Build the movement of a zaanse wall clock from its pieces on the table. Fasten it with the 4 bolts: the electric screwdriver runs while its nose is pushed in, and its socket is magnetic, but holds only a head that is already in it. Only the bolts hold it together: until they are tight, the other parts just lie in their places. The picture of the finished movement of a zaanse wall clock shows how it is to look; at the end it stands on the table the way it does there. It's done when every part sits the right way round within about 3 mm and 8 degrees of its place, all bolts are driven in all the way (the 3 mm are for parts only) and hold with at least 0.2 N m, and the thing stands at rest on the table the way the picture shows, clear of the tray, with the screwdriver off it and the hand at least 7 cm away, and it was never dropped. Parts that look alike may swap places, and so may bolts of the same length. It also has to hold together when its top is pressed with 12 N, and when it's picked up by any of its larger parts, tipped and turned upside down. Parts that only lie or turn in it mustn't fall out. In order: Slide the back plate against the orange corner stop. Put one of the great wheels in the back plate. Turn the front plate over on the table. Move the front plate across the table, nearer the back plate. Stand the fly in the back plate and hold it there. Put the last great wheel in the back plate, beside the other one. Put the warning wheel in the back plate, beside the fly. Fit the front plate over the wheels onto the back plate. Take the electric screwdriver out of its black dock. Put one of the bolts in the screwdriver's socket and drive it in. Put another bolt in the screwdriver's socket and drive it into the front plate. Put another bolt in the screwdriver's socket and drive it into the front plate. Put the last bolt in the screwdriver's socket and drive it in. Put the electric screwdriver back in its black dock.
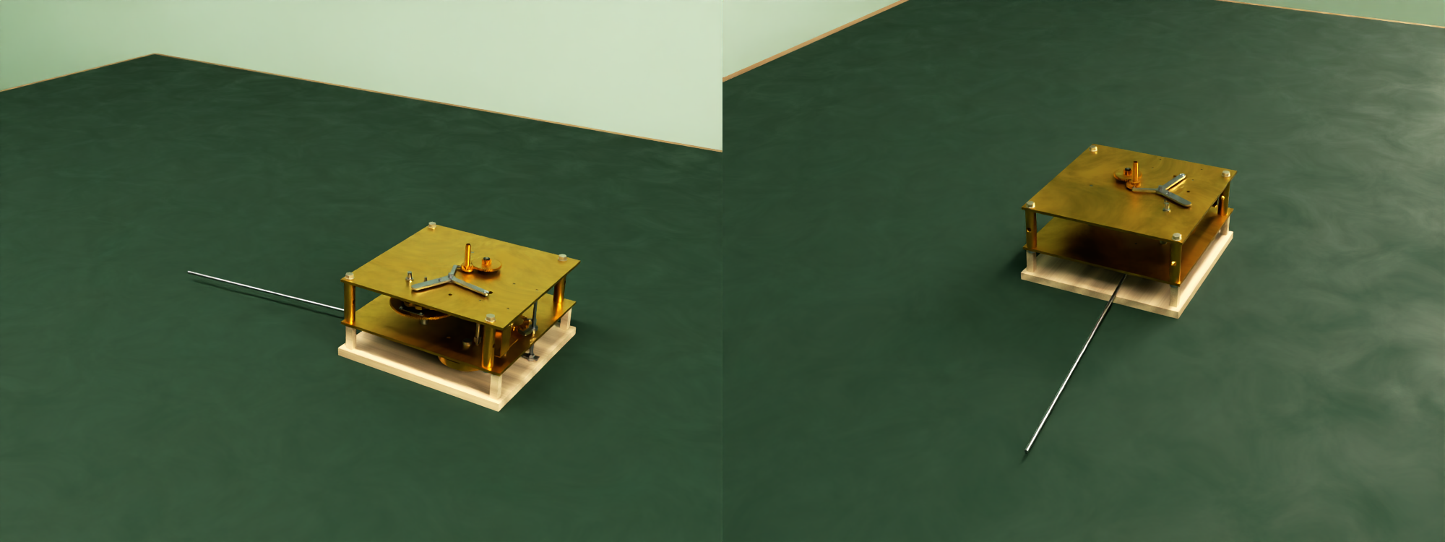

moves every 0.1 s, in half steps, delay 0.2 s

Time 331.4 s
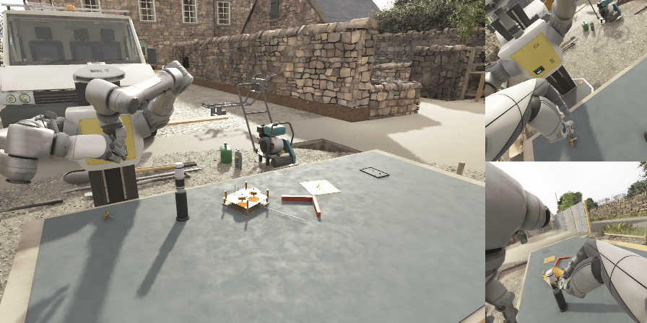C519 R415566461532559574595481474000t517542634i519554635m507549568r489547560e299561471 L396580497512599491533488407003t516464632i517436633m507453570r489455563e437519549

Rt506510497 L476544503486550496500t500495499i501505499m500498499r500499499
Rt506510497 L476546503485550497500t500496499i501505499r500499499
Rt506509497 L476548503487550498500t499497499
Rt506509497 L476548503487550498500t499497500i500503500
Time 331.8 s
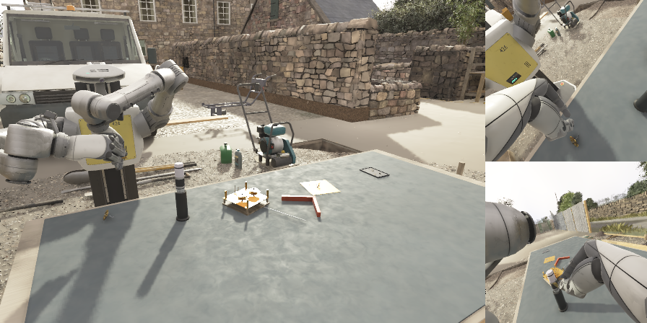C519 R414566461532559574595481474000t517542634i519554635m507549568r489547560e299561471 L392590496511597478498478402000t517459632i518440633m507452568r489454561e433518547

Rt506509497 L477550502486552500500t499498500
Rt506510497 L477550499486552503500t499498500i500502500
Rt506510497 L478552497486552503500t499497499i500503499e503516492
Rt506509497 L479552498487550506500t499496499i500503499
